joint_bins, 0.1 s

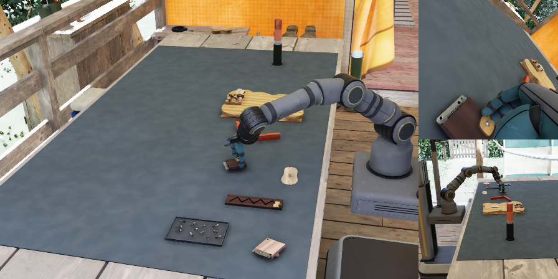R joints -39 45 1 56 -38 88 105, 524 240 22, 1 -3 -100, 48 -88 3, 42, tips 13 11 105, 18 65 105, 3 67 106. Torso joints 308. Base. Camera 204 1631 831, 25 -85 -46, -96 -27 -4

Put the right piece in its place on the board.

130 125 129 127 129 130 123 87 128 128 128 128 128 128 128 128 128 128 128 128 128
